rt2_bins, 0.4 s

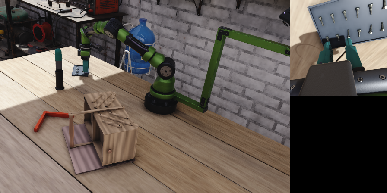R 59 -526 38, 1 0 -100, -71 -70 -1, 29. Camera 1016 626 708, -71 -51 -49, -63 77 12

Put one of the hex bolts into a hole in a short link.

0 133 123 118 128 128 138 223
